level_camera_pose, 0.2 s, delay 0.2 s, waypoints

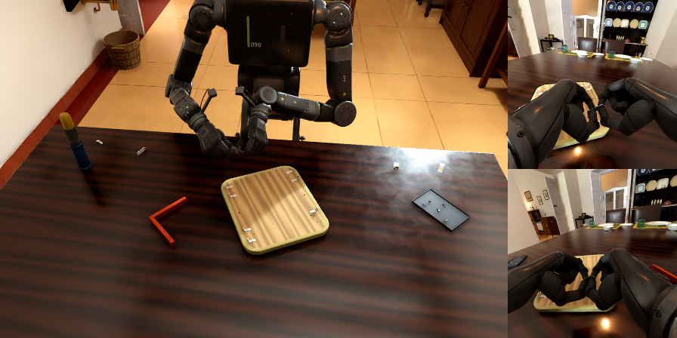R -65 812 940, 75 64 -17, 3 -29 -96, 0, tips 17 38 106, 19 51 107, 6 44 63, -10 41 57, -21 41 52. L -56 819 940, -58 68 -44, -37 26 89, 0, tips 17 -36 106, 19 -52 108, 7 -45 63, -10 -43 56, -22 -42 51. Base. Camera 943, -1 68 73, 100 1 0
R484703485575564483503471404000t500500500i500500500m500500500r500500500l500500500 L486705485442568456463526589000t500500500i500500500m500500500r500500500l500500500 B500500500

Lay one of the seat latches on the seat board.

R484703485575564483502472404000t501505498i501495497r499500500l501499501 L486705485442568456463526589016t499510500i498485499m500501507r500502505l500502505
